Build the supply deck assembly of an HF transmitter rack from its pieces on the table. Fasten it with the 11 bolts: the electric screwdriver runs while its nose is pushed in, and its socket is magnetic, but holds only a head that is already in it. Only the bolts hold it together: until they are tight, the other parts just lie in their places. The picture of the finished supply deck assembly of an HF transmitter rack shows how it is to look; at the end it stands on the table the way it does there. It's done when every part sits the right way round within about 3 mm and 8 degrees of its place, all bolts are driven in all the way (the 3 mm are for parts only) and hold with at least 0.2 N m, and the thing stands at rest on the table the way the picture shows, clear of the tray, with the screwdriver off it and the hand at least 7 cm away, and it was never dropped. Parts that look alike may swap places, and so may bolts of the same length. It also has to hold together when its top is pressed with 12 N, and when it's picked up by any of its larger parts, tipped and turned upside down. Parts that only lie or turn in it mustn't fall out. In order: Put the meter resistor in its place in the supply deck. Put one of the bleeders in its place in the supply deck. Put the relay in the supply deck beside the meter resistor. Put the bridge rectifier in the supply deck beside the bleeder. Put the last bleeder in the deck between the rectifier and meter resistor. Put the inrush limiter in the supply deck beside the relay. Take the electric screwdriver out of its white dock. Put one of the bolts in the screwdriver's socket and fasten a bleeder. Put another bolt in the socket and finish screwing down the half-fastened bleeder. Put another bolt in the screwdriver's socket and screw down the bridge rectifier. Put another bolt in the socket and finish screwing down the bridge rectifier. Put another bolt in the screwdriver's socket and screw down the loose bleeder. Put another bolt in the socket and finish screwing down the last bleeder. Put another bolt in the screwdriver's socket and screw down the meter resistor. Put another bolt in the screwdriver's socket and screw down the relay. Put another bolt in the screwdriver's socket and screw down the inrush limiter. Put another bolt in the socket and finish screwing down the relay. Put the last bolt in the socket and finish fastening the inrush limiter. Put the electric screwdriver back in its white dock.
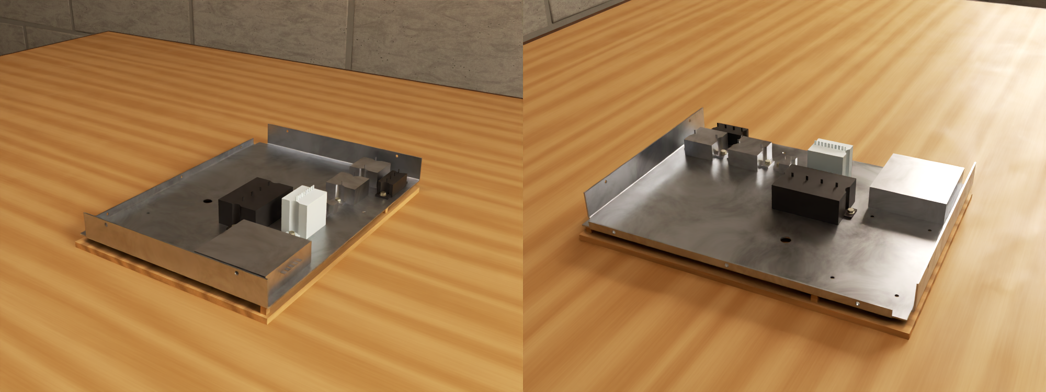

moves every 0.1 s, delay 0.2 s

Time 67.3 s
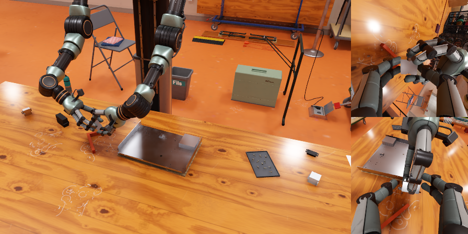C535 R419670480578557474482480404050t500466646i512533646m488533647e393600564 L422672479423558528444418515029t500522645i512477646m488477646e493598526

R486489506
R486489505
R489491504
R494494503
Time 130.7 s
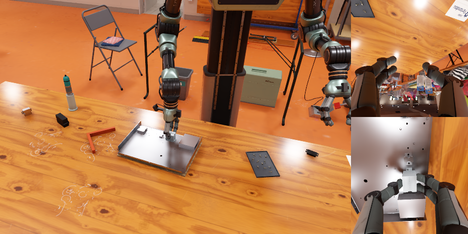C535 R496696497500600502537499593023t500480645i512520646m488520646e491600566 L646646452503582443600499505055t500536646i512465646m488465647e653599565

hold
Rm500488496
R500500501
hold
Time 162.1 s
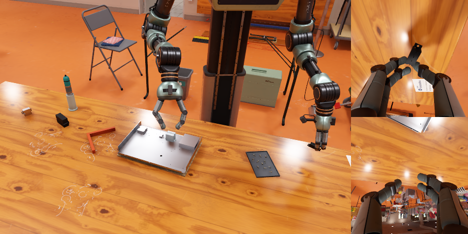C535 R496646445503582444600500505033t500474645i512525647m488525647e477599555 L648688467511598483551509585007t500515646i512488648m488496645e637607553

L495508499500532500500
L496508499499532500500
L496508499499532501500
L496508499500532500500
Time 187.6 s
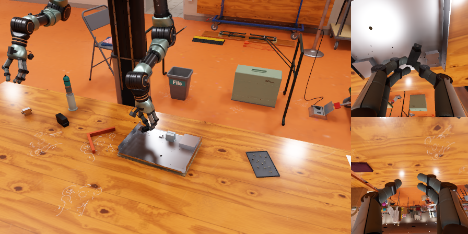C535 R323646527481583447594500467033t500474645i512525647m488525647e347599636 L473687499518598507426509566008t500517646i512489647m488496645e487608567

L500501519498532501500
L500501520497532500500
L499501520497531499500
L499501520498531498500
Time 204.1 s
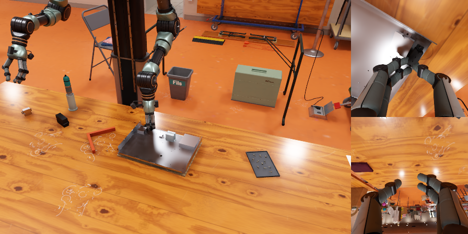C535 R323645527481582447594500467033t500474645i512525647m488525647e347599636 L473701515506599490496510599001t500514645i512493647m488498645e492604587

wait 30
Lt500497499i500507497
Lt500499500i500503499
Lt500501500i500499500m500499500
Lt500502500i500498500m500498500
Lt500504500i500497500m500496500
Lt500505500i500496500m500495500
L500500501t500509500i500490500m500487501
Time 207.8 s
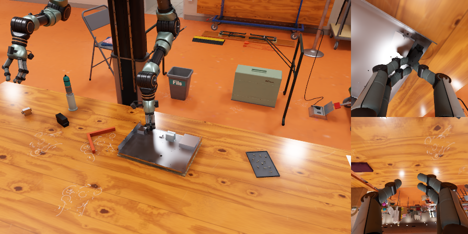C535 R323646527481582447594500467033t500474645i512525647m488525647e347599636 L473701515506599490496510599004t500515645i512491647m488497645e492604587

Lt500509501i500492500m500488502
L500500500500500501500t500504501m500490502
Lt500498500
Lt500496500m500497500
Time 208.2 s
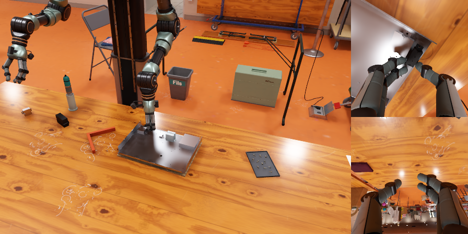C535 R323646527481582447594500467033t500474645i512525647m488525647e347599636 L473701515506599490496510599023t500524645i512482647m488486646e492604587

hold
L500499501
hold
L500499501
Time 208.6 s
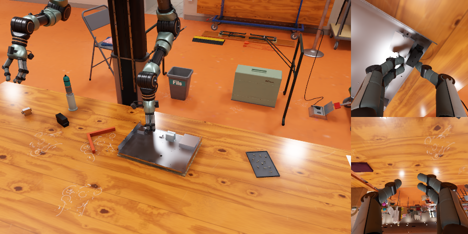C535 R323645527481582447594500467033t500474645i512525647m488525647e347599636 L473701515505599490496510599022t500520646i512481647m488482646e492604587

L500497500
L500495500
L501491500
L501488500
L501484501
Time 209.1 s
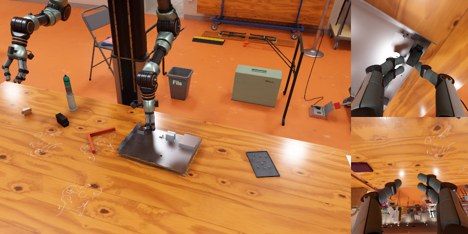C535 R323645527481582447594500467033t500474645i512525647m488525647e347599636 L473700515505599490496510599022t500520646i512481647m488482646e493604588

L500481501
L500478501
L500477500
L501485501
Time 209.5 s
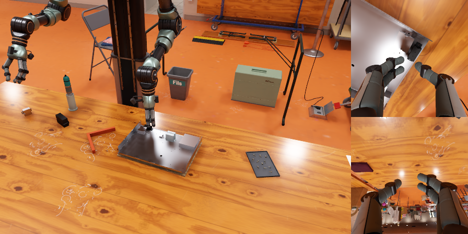C535 R323645527481582447594500467033t500474645i512525647m488525647e347599636 L473692515505599490496510599022t500520646i512481647m488482646e495603591

L500494500
hold
hold
hold
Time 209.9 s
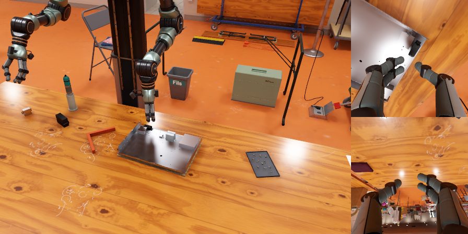C535 R323645527481582447594500467033t500474645i512525647m488525647e347599636 L473687515505599490496510599022t500520646i512481647m488482646e496602591

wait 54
R500501501500501498500t500494500i500505500m500506500 L500498499500502500500
R498506504501506494500 L499493495498508499500
R496513508502511488500i500505500 L498487489496516499500
R494519511503516483500 L497482485494524499500
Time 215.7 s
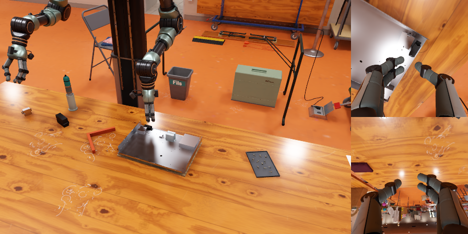C535 R323646527482583447594498465038t500472645i512527647m488527647e345599637 L473686515505599490498510599022t500520646i512481647m488482646e496602591

R492523513504521479500 L496477481493529498500
R492525514505524478500 L496476480492531497500
R492527515506525477500 L496475478491533496500
R492527515506526478500 L496475478491534495500
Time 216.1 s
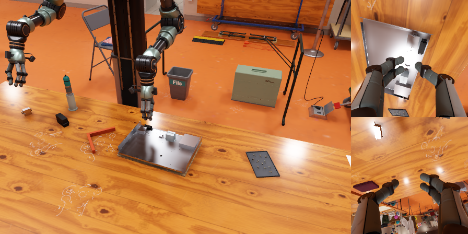C535 R320655532492589455578477442045t500469645i512530647m488530647e337596636 L471678507502598480534518592022t500520646i512481647m488482646e498602591

R492526514507527480500 L496474478490533494500
R493524514507527481500 L497475479490532493500
R493525515507527481500 L497476479490532492500
R492526515507528482500 L496475478489532492500
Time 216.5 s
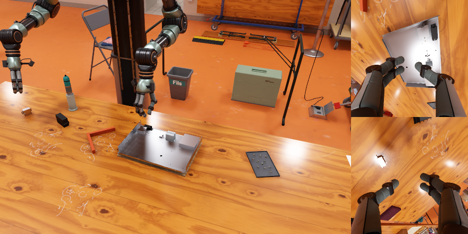C535 R317667538505593464540465415045t500469645i512530647m488530647e332595634 L469667498496594467574525562022t500520646i512481647m488482646e502601589

R492525514507529483500 L495475478489532491500
R493525514508530484500 L496475478489532490500
R493524514508529485500 L496475478488531489500
R493523513507528486500 L497477480488529489500
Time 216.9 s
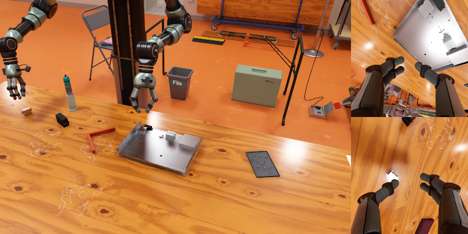C535 R313678544516594469492470405045t500469645i512530647m488530647e331595632 L466657488490589456597519517022t500520646i512481647m488482646e508601585

R494521512506525488500 L497479482489526490500
R496517510505519491500 L498483486491520492500
R498512507503511495500 L499489491494513495500
R499506503501505498500 L499494496
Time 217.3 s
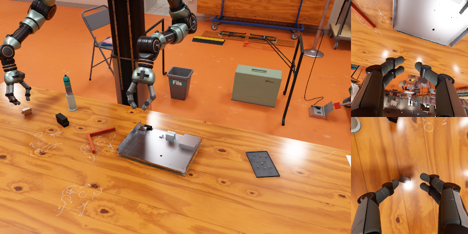C535 R311688550523593471451485414045t500469645i512530647m488530647e330596628 L465648479483583448597504475022t500520646i512481647m488482646e513599580

L500498500
R500499501500500500500 L501499501500500500500
L501500501
hold
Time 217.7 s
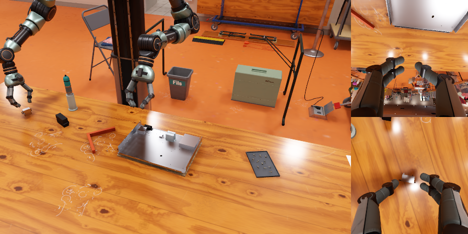C535 R310690551524593471445488417045t500469645i512530647m488530647e331597627 L464646477481582446594500467022t500520646i512481647m488482646e514599579

R501500500
hold
hold
hold
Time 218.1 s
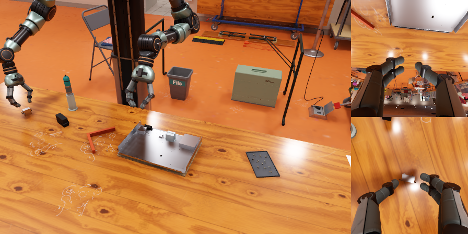C535 R310691551524593471445488417045t500469645i512530647m488530647e331597627 L464646478482582446594500467022t500520646i512481647m488482646e514599579

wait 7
R503506500
R506516499
R508521497500499500500
R507520495
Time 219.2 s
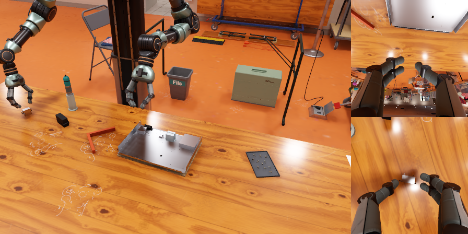C535 R311693550524593471445488417045t500469645i512530647m488530647e331597627 L464646478482582446594500467022t500520646i512481647m488482646e514599579

R505516495
R504510497
R502505499
hold
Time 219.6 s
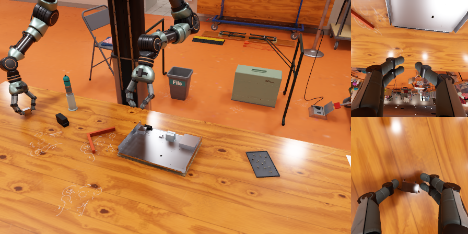C535 R313701548524593471446489417045t500469645i512530647m488530647e336601619 L464646477482582446594500467022t500520646i512481647m488482646e514599579

hold
hold
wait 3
R500500501
Rt500507500i500492500m500492500
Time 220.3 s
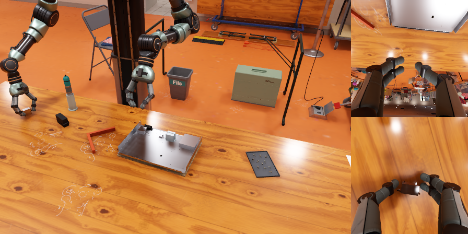C535 R314702548524593471446489417045t500469645i512530647m488530647e336601619 L464646477482582446594500467022t500520646i512481647m488482646e514599579

Rt500512500i500487500m500487500
Rt500512500i500487500m500487500
Rt500506500i500496499m500496499
Rt500502499i500499499m500497498
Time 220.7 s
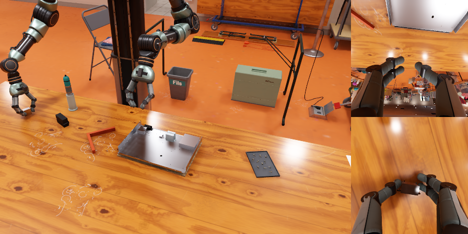C535 R313702548524593471446489417029t500477645i512522647m488522647e336601618 L464646478482582446594500467022t500520646i512481647m488482646e514599579

Rt500505497i500498498m500494497
R500499500t500507497i500496498m500492497
Rm500493498
Ri500497499m500492498
